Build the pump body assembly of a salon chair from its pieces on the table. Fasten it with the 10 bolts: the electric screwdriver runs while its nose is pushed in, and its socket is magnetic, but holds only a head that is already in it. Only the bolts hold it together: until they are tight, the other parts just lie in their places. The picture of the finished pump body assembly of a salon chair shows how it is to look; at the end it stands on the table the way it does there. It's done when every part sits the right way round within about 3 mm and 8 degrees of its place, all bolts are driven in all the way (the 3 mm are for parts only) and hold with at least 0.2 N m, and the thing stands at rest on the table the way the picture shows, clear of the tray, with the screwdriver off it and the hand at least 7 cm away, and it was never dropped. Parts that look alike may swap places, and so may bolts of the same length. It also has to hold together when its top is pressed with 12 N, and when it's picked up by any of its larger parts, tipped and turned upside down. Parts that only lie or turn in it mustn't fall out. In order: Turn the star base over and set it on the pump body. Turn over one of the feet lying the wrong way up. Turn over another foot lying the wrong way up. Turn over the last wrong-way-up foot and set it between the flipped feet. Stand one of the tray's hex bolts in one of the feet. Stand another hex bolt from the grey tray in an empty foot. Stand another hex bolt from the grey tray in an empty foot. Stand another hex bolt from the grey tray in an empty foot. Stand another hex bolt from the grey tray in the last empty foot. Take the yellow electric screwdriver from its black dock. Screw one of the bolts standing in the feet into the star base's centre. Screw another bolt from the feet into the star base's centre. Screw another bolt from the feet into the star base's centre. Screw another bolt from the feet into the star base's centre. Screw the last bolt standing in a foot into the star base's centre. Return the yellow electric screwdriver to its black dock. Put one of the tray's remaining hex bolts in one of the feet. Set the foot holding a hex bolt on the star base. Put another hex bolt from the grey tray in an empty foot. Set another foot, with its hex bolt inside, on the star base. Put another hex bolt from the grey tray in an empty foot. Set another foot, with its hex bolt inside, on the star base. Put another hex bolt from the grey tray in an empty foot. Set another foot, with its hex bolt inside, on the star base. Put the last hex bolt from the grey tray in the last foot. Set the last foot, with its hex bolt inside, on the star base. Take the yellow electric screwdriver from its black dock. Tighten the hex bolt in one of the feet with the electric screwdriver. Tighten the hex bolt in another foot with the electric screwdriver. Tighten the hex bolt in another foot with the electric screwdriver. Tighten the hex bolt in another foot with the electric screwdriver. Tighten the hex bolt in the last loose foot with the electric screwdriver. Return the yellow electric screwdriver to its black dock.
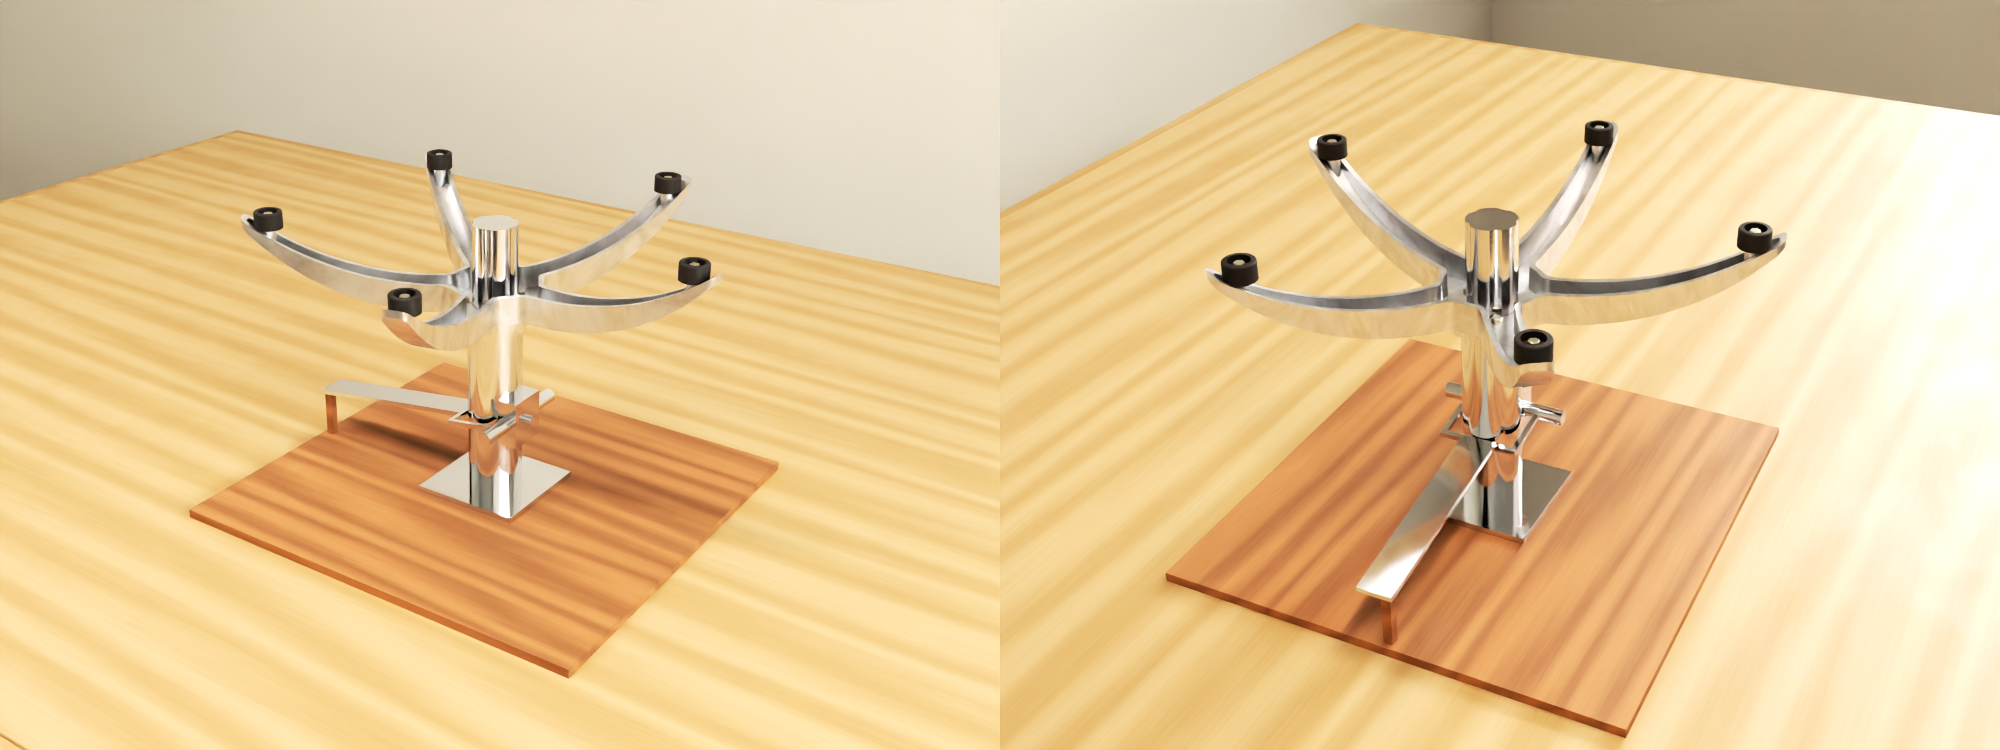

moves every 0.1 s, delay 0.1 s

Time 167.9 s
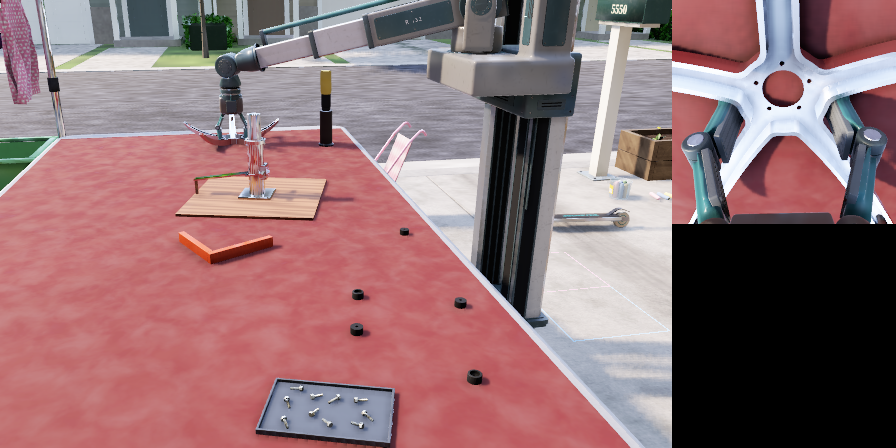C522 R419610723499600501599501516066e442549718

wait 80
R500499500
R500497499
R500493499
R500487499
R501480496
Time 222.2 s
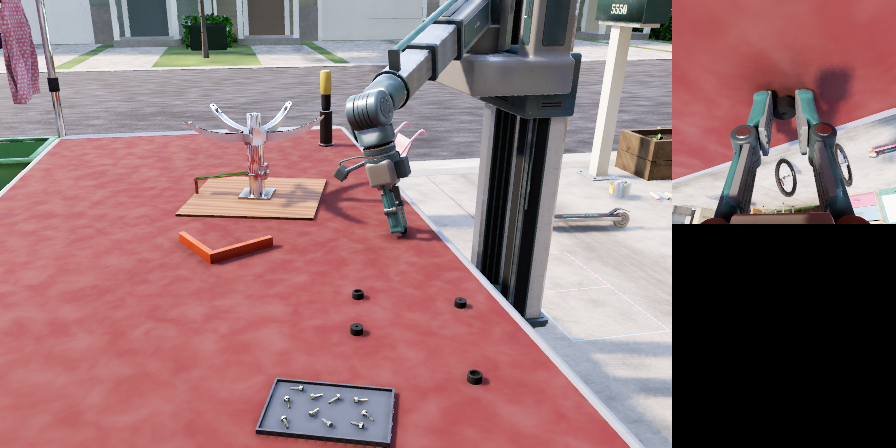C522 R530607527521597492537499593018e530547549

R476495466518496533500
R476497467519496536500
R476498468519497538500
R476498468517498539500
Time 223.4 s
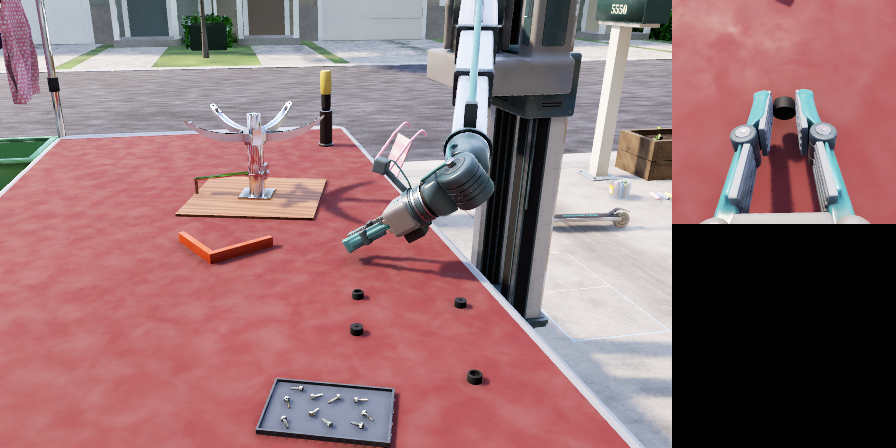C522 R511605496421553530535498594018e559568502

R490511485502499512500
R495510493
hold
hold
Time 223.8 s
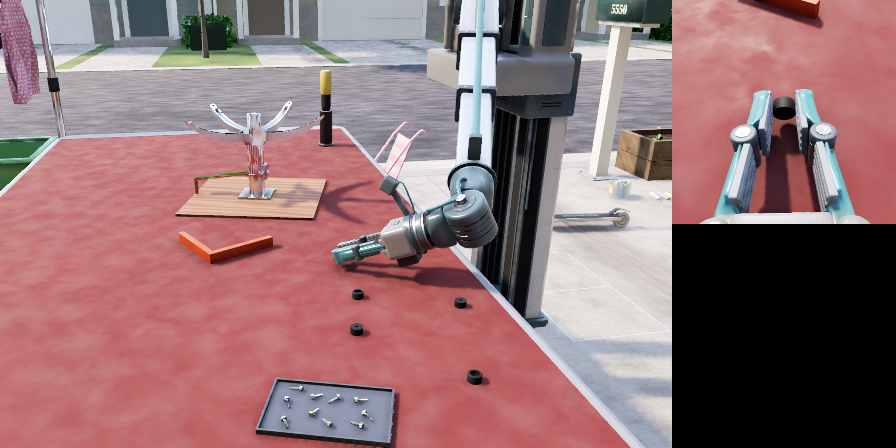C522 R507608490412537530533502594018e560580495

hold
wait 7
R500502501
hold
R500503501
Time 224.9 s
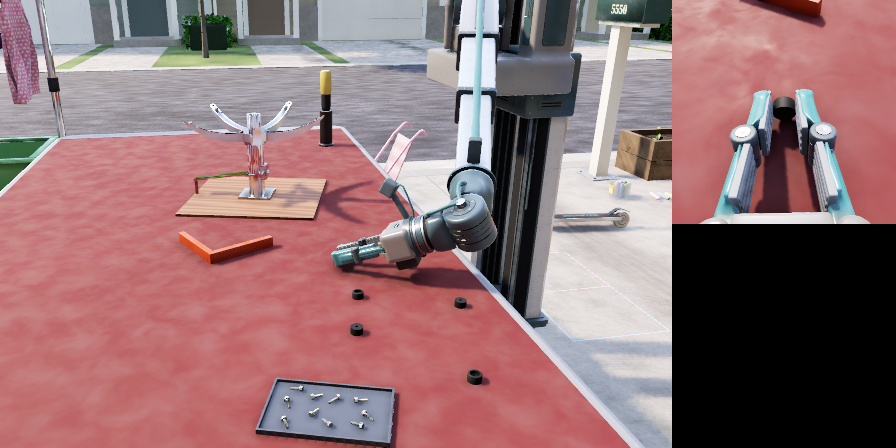C522 R507609490412537530533502594018e560580495

R500503500
R500503500
R500503500
R500503500
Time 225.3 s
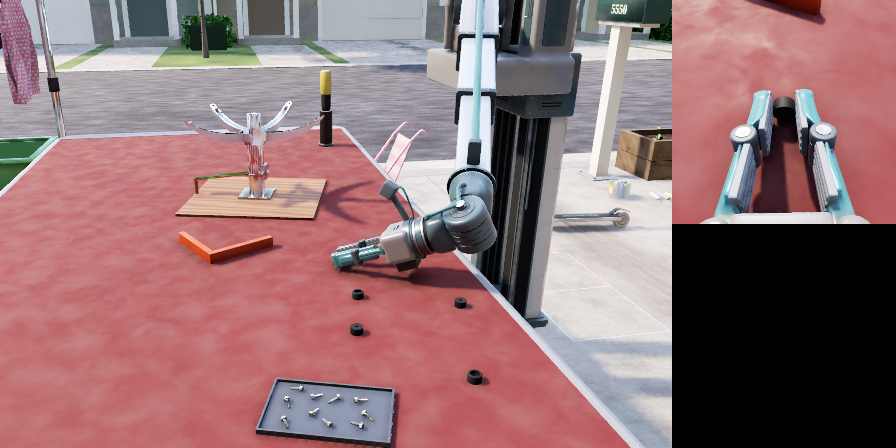C522 R507610490412537530533502594018e560581495

R500503500
R500500500
hold
hold
hold
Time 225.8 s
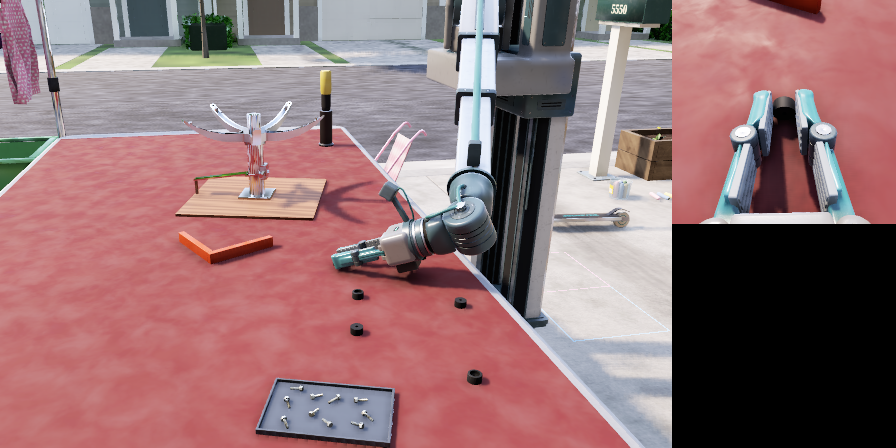C522 R507610490412537530533502594018e560581495

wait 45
R500500500500500500514
R500500500500500500507
hold
hold
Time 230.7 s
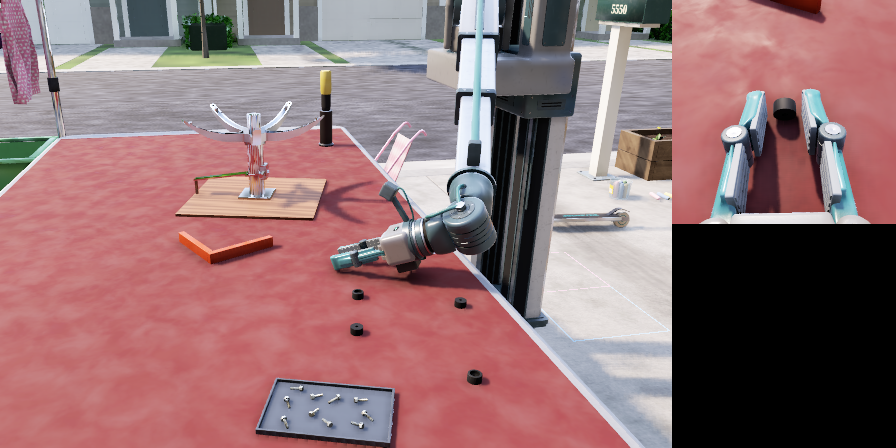C522 R507610490412537530533502594033e560581495

hold
hold
R500500500499500498500
R500499501497500492500
R500498501494500485500
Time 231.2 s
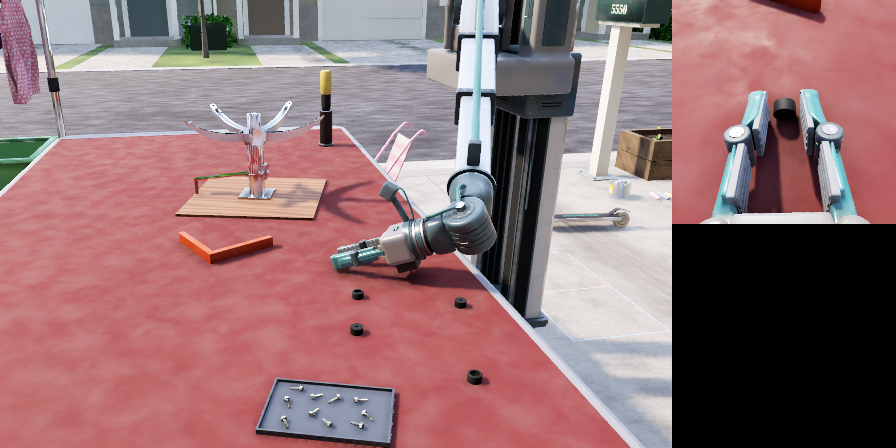C522 R507610490412538530533502594025e560581495

R498496502492500478500
R497496501490500472500
R496497502488500468500
R495497502487500465500
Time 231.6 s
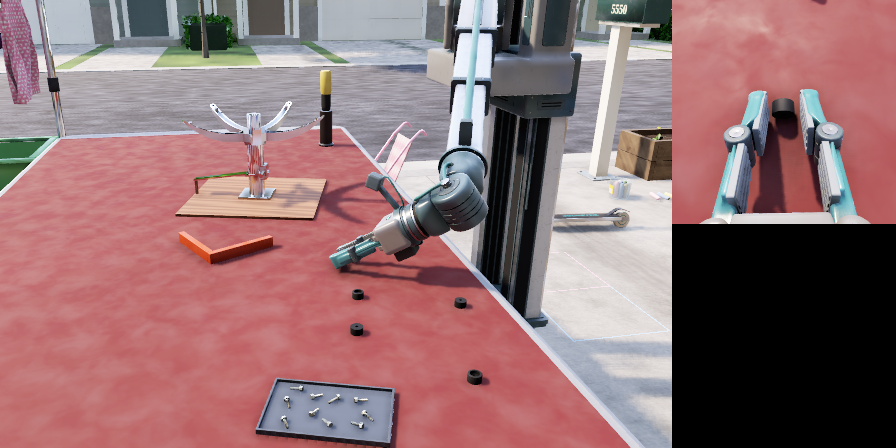C522 R506609490425560526534502594025e551567499

R495499502486500463500
R494499502485500462500
R494500502485500461500
R493500502485500461500
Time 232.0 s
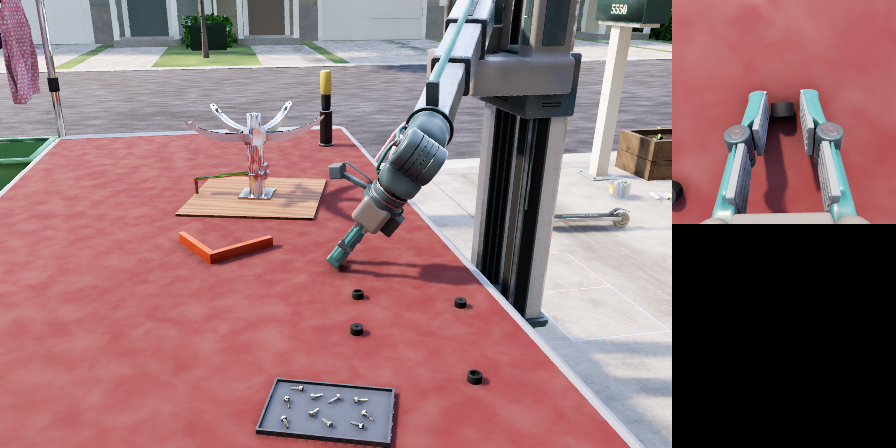C522 R504608491450585517535501594025e539556504

R493502502485500461500
R493503502486500463500
R494504502487500465500
R495504502488500468500
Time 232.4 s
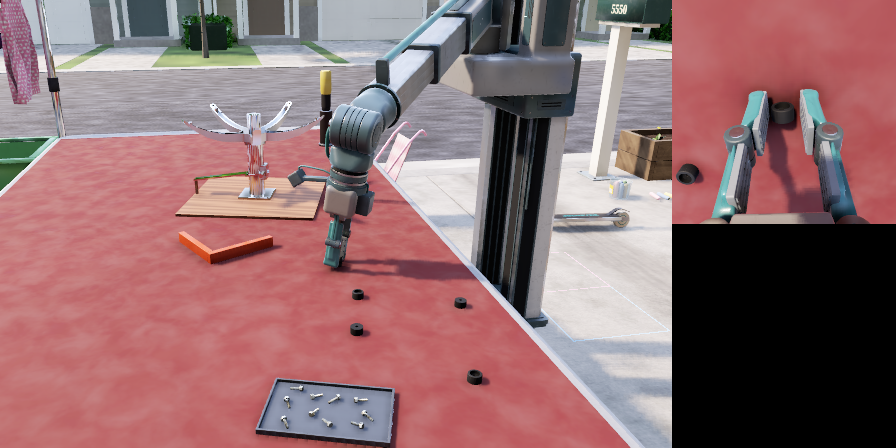C522 R501609492495600501535501594025e512549514

R497505501489500471500
R498504500491500476500
hold
R499502500497500492489
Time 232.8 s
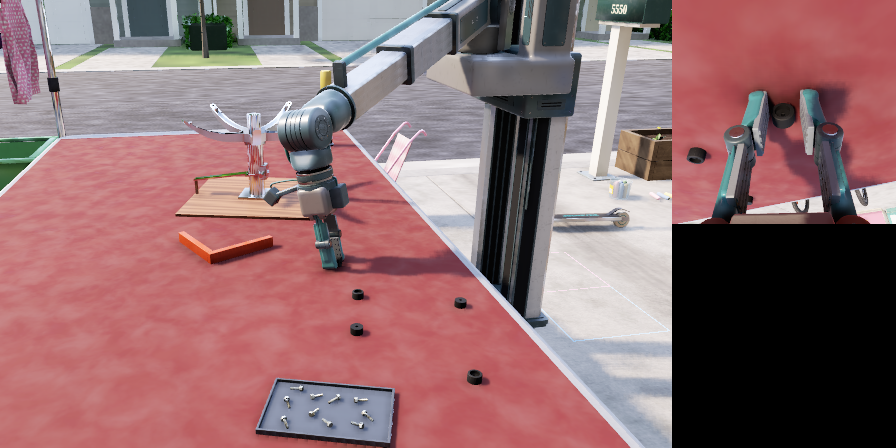C522 R499610493523597491535500594025e499551518

hold
hold
hold
hold
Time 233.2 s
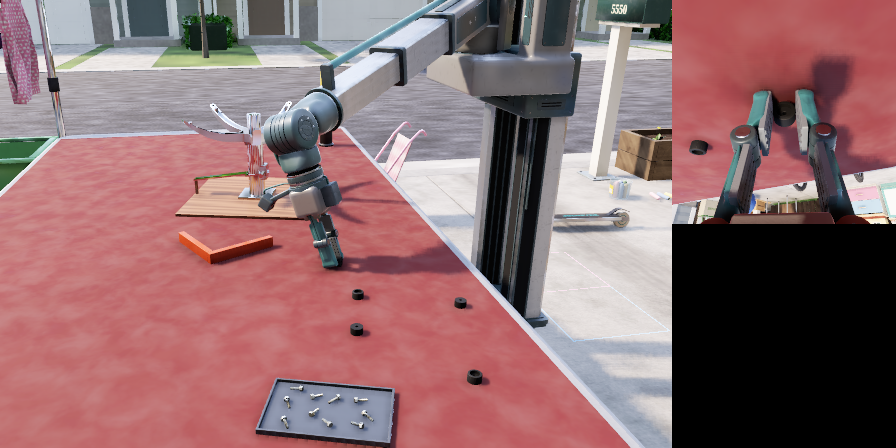C522 R499610493530595489535500594018e495553519

R500503499500500501495
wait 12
R500502499
R500501499
R501499499502500503500
R501498499504500510500
R502497499507500517500
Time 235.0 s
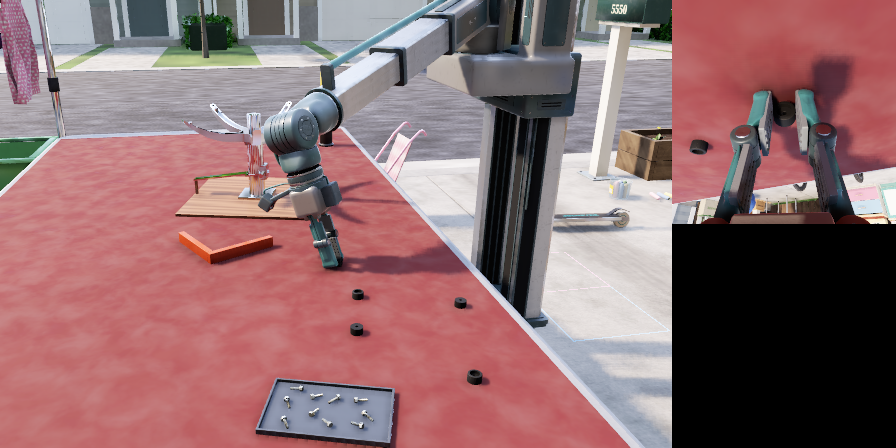C522 R499610493529595489535500594018e495552519

R503495500509500524500
R503495499510500529500
R503495499512500532500
R504495498513500535500
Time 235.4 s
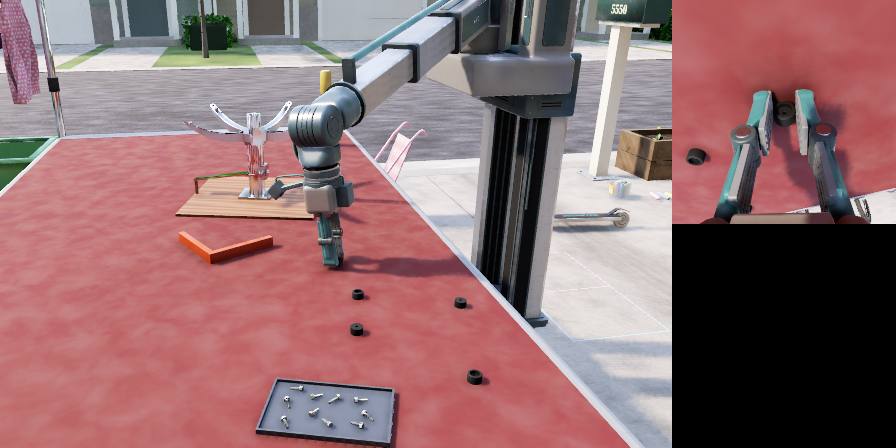C522 R500608493508600497535500594018e507549515

R505496498514500538500
R505497498514500539500
R505498498514500540500
R505499498514500540500
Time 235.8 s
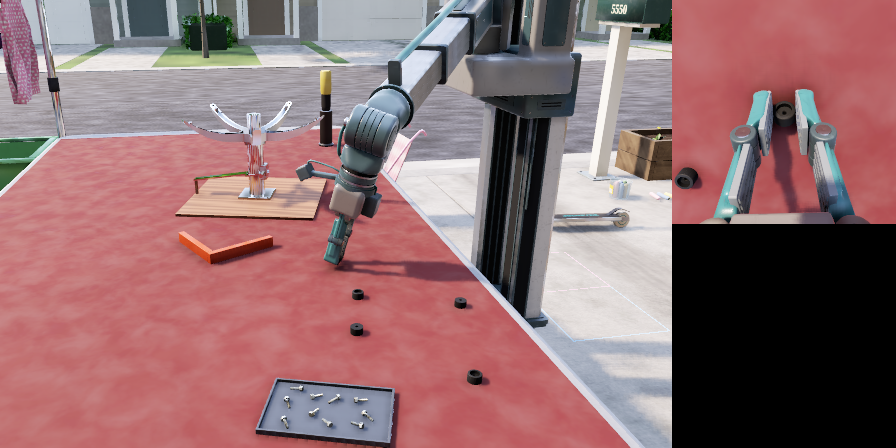C522 R502607492469595510535501594018e528550508

R505500498514500539500
R505502498514500538500
R505503497513500535500
R505505498512500532500
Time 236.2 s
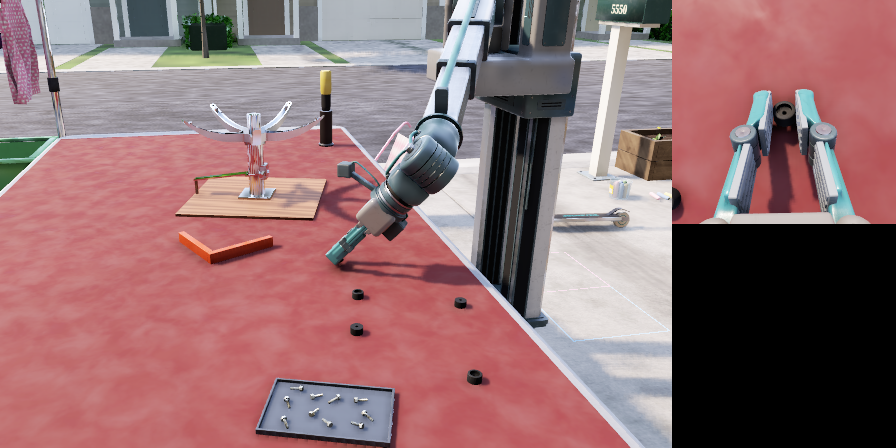C522 R504608491433571523534502594018e547562501

R504504498510500528500
R504503499508500522500
R502502499
hold
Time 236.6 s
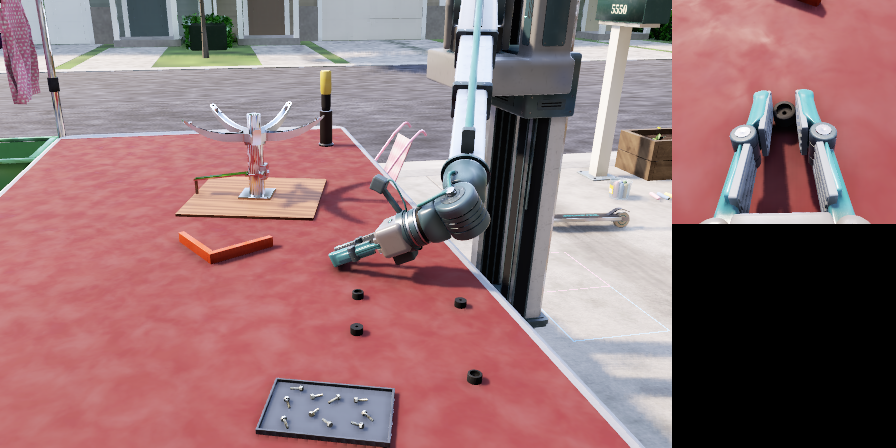C522 R506609491415543529534502594018e558578496

hold
hold
hold
hold
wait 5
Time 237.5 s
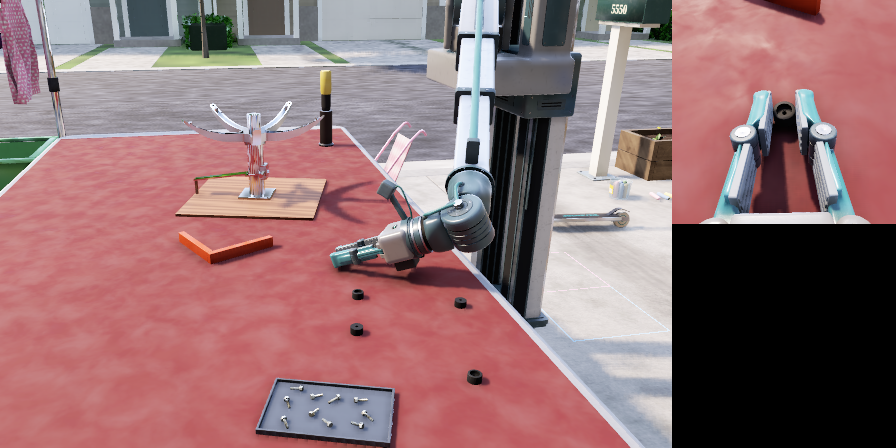C522 R506610490413538530534502594018e559581496

R500501500
R500502500
R500503500
R500503500
R500503500
R500503500
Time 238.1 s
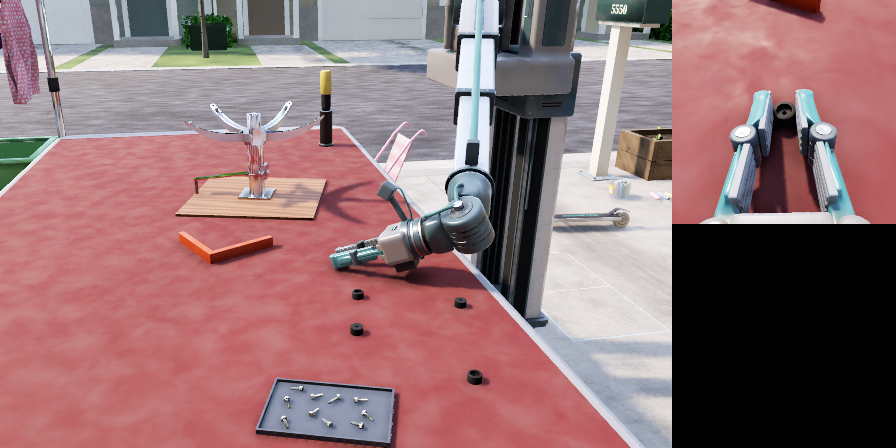C522 R506610490413538530533502594018e559581496

R500500500
hold
hold
hold
hold
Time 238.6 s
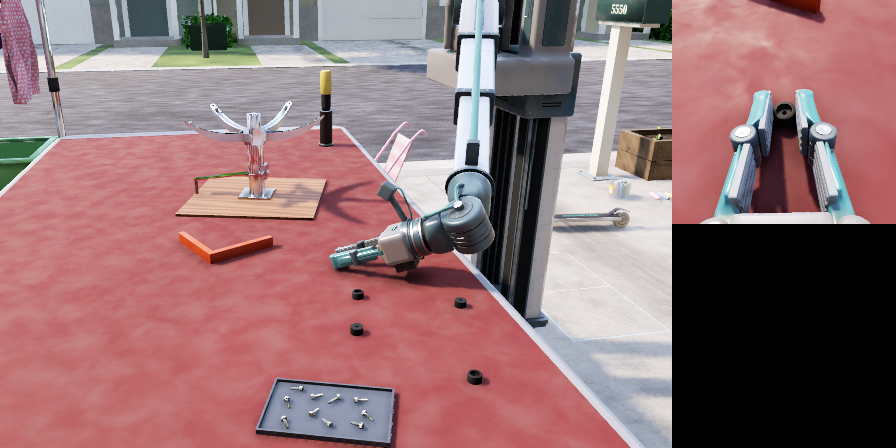C522 R506610490413538530533502594018e559581496

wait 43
R500500500500500500514
R500500500500500500509
hold
hold
hold
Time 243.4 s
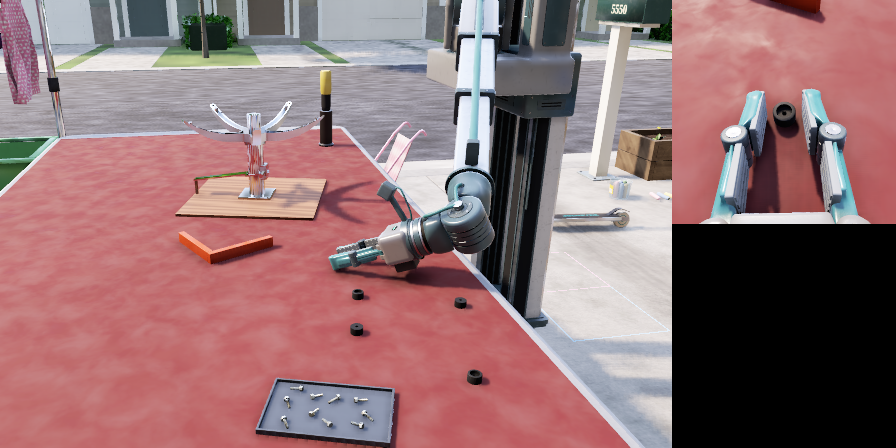C522 R506610490413538530533502594027e559581496

R501497500
R502494500
R503489499
R503486499
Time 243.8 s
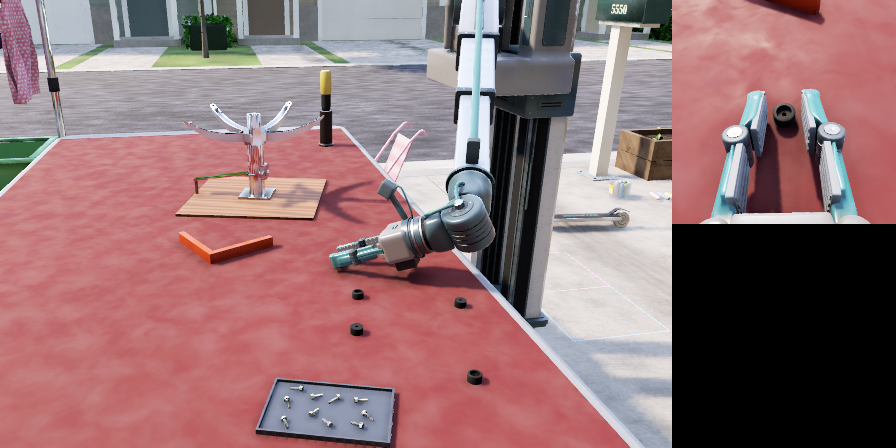C522 R506609490413538530533502594027e560580496

R502488499
hold
hold
hold
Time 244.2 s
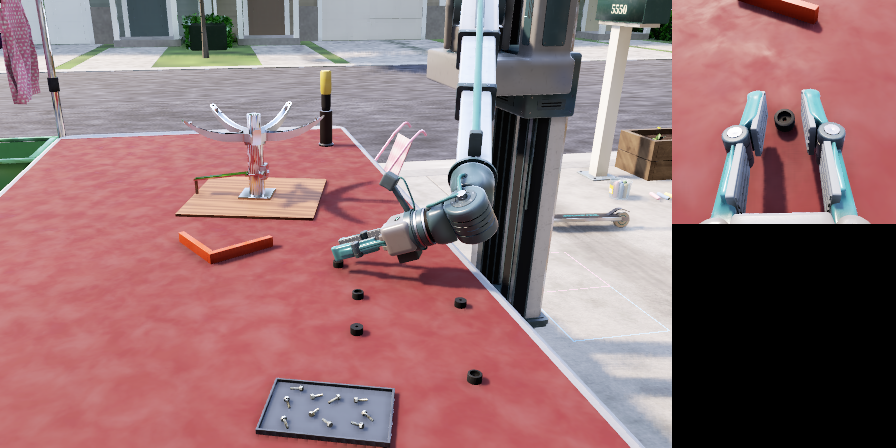C522 R507606490413538530533502594027e560577496

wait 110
R502498499500500500505
R505492495499500498500
R511487490498500493500
R521488482496500485500
R529492475495499476500
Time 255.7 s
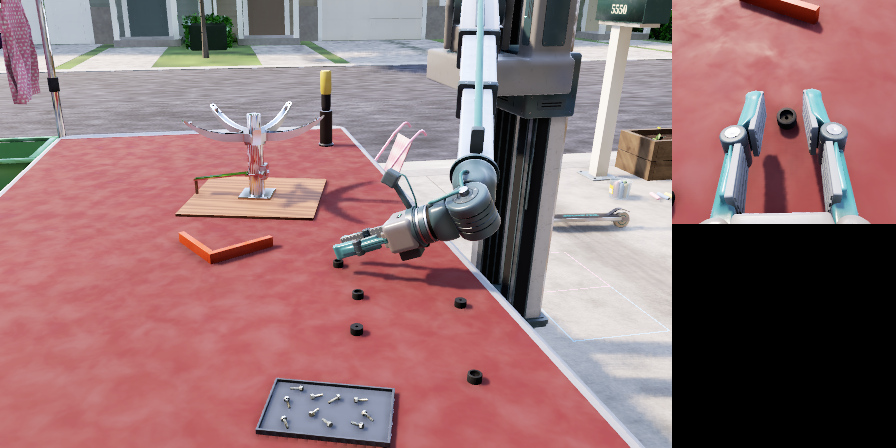C522 R509603488414542530534502594032e561572494

R534496470493499468500
R536499469492499463500
R535500470490499460500
R534501471489499459500
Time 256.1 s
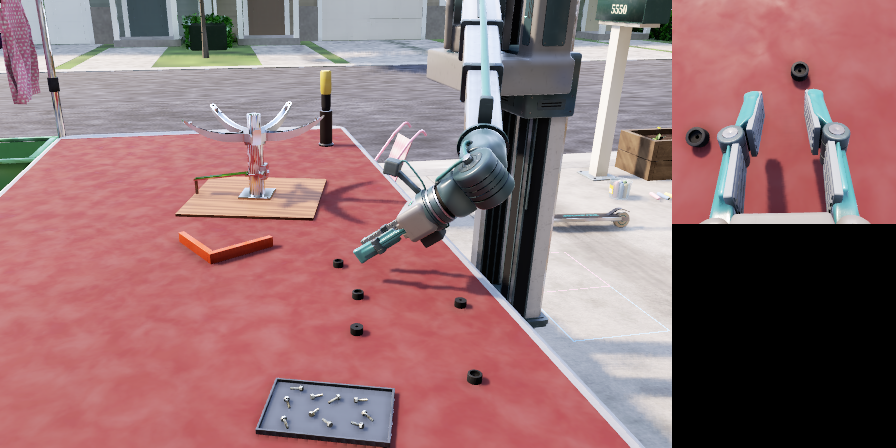C522 R519602480433569525533497594032e560556488

R533501473488499458500
R533500473488498458500
R534501473487498458500
R535502472486498459500
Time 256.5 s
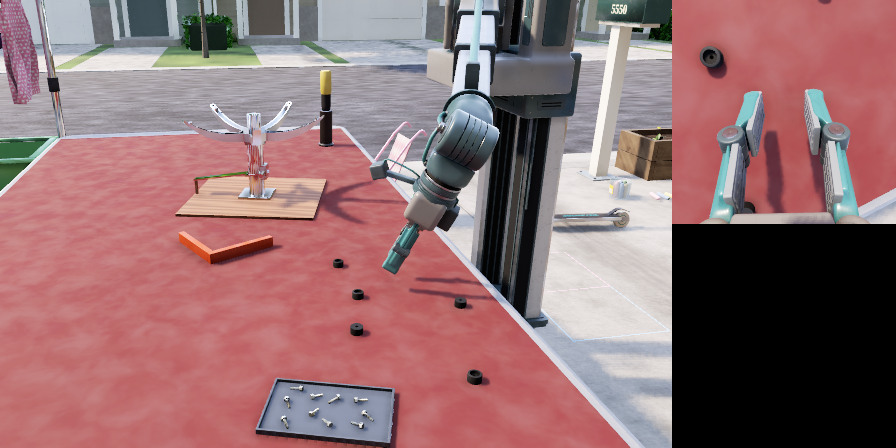C522 R529602471470594515529494596032e550545486

R535503470485498461500
R534503469485498464500
R532502470487498469500
R529503474489498476500
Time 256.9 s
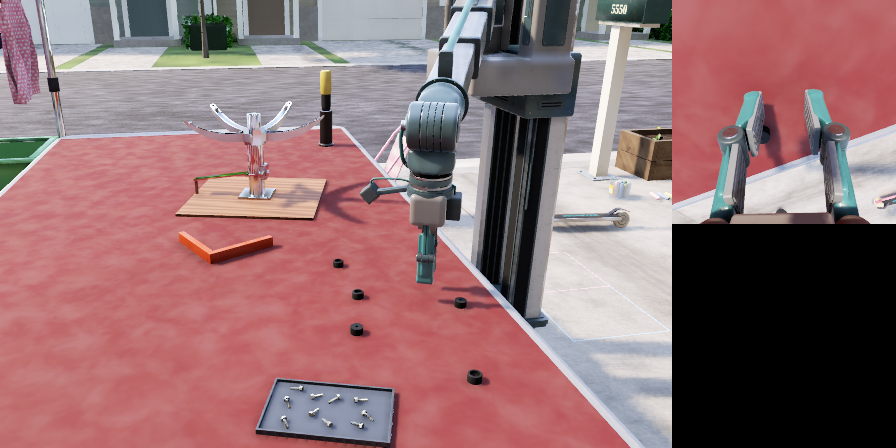C522 R538602464506600502525496597032e542544485

R523507480493498483500
R515511487496499490500
hold
R503505497
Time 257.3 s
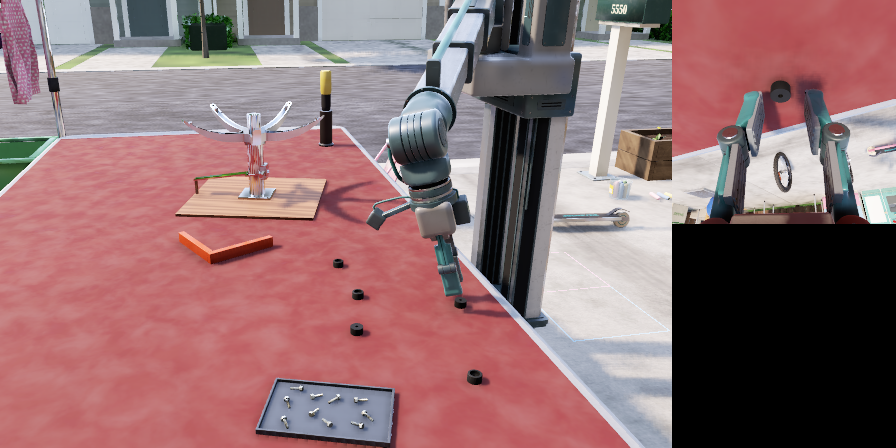C522 R547605456529596493523500597032e538548482

hold
hold
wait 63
R500502500
R500504500
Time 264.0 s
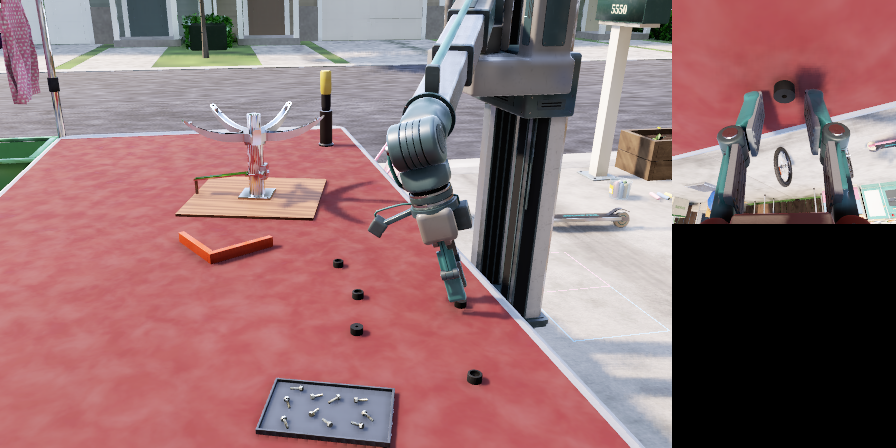C522 R547605456530595493523500597032e538549482

R500508500
R500510500
R500511500
R500509500
